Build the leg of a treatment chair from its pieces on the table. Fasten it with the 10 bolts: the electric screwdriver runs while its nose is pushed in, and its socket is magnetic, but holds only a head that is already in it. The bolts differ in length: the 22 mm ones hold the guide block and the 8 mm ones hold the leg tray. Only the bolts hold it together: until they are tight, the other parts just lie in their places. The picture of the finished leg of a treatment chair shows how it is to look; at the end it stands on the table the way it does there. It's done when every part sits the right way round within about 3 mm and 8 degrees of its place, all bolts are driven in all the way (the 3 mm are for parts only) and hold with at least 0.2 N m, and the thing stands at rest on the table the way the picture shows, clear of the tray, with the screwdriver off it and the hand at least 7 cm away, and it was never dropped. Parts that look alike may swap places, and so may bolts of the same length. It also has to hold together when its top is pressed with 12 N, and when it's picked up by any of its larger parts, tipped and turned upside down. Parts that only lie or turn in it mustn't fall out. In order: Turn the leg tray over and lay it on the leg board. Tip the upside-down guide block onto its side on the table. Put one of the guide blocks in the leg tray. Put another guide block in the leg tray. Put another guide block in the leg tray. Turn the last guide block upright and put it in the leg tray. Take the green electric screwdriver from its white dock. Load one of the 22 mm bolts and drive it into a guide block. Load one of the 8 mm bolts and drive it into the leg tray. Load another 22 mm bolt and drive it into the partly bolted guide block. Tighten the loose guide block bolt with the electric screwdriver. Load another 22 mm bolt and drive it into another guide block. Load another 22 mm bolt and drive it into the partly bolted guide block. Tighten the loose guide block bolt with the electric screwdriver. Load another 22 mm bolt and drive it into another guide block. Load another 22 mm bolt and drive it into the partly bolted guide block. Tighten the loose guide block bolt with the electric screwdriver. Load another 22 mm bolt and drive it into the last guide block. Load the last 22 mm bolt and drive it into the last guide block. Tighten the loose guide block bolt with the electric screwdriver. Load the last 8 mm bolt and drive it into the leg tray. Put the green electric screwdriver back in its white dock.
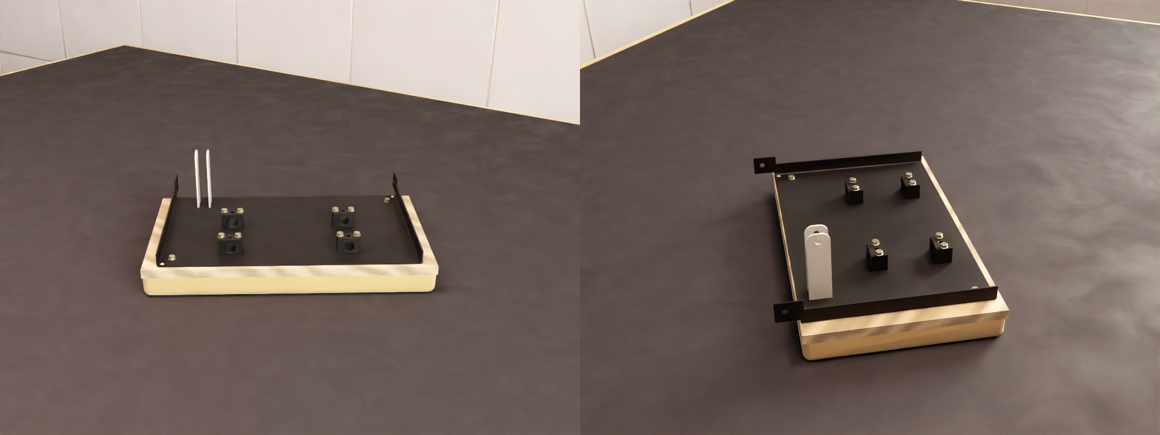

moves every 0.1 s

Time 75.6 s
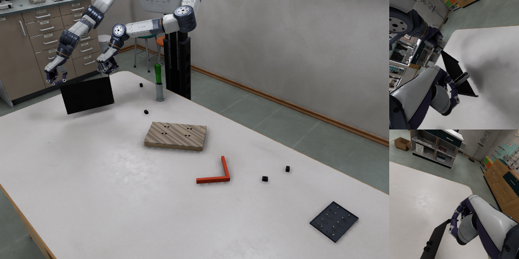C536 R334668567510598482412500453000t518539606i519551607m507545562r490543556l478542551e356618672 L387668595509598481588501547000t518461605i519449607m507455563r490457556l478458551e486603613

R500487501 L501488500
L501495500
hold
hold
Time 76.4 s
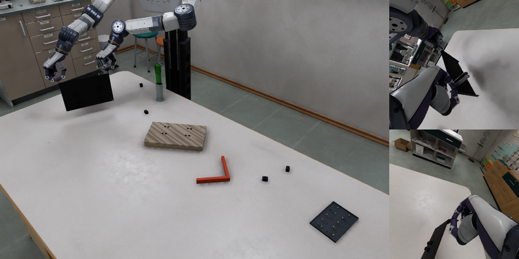C536 R334664567510598482412500453000t518539606i519551607m507545562r490543556l478542551e355617672 L387664595509598481588500547000t518461605i519449607m507455563r490457556l478458551e486602612

hold
hold
hold
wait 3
R500498501 L500499501
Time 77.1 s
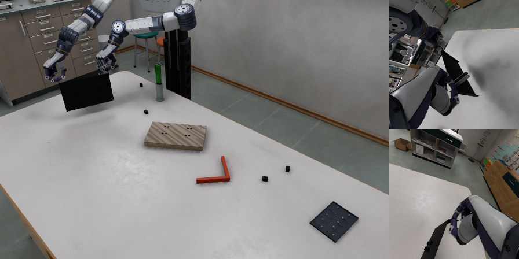C536 R334664567510598482412500453000t518539606i519551607m507545562r490543556l478542551e355617672 L387664595509598481588500547000t518461605i519449607m507455563r490457556l478458551e486602612

R500498505501499500500e495499504 L500499506501499500500
R501499509502498501500 L499498513502498501500
R501499516503497502500 L498499522503497502500
R502499521504496503500 L498500528504496502500
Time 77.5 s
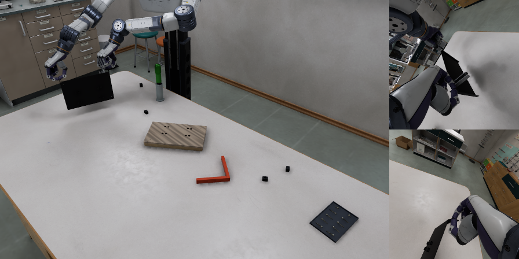C536 R334664570509598484413500451000t518539606i519551607m507545562r490543556l478542551e353618674 L386664600508598484587501549000t518461605i519449607m507455563r490457556l478458551e486603613

R502499523505495503500 L498500531505496502500
R503500524505495502500 L498499531505495503500e498506503
R503499524505495502500 L498499531505495503500
R504499523505496503500 L498500532505495503500
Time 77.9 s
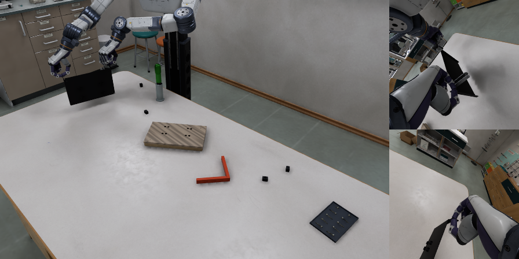C536 R335664580506599491416500446000t518539606i519551607m507545562r490543556l478542551e348622681 L385664612505599491584501554000t518461605i519449607m507455563r490457556l478458551e485606614

R504499523505495503500t501514491i503487490 L497500532505495503500
R504499523505495503500 L497500532505495503500
R503499524505495503500 L497500532505496503500
R503500524505495503500t501514492e487502516 L497499532505496503500e494509505
